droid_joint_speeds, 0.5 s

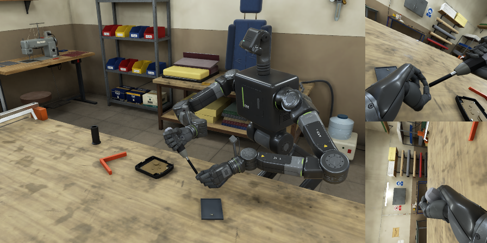R joints 75 7 -78 90 157 54 27, 627 153 241, 50 77 39, 84 -35 -41, 0, tips 36 65 102, 20 37 69, 5 35 69, -9 31 66, -20 29 65. L joints 39 62 -56 124 -14 -47 149, 542 200 65, 62 -67 -42, -76 -64 -10, 0, tips 18 -39 106, 19 -51 108, 6 -45 63, -10 -43 56, -22 -42 51. Torso joints 184. Base. Camera 1067 1079 734, -43 -81 -39, -88 47 -2

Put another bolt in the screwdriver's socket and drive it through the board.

[0.00, 0.00, 0.00, -0.01, -0.01, -0.02, 0.01, 1.00, 0.000, 0.000, 0.000, 0.000, 0.000, 0.000, 0.000, 0.000, 0.000, 0.000, 0.000, 0.000, 0.000, 0.000, 0.000, 0.00, 0.00, 0.00, 0.00, 0.00, 0.00, 0.00, 1.00, 0.000, 0.000, 0.000, 0.000, 0.000, 0.000, 0.000, 0.000, 0.000, 0.000, 0.000, 0.000, 0.000, 0.000, 0.000, 0.000, 0.000, 0.000, 0.000]
